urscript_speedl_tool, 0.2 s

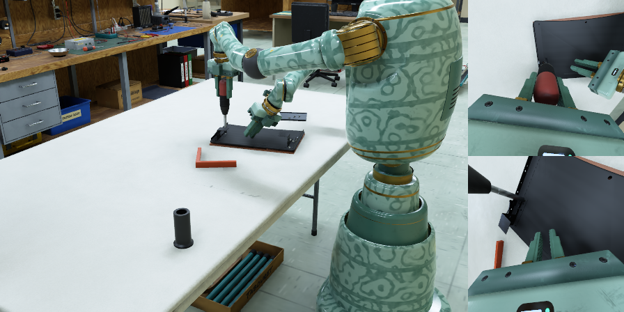R 46 612 1681, -55 81 21, 78 41 46, 15. L -44 479 1737, 0 100 -1, 80 0 -59, 36. Base. Camera 648, -1 38 92, 100 2 0

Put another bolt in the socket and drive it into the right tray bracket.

speedl(in_tool([0.000, 0.000, 0.000, 0.00, 0.00, 0.00]), a=5) # right
rq_move(219) # right
speedl(in_tool([0.000, -0.003, 0.021, 0.00, 0.00, 0.00]), a=5) # left
rq_move(194) # left
set_base([0.000, 0.000, 0.00])
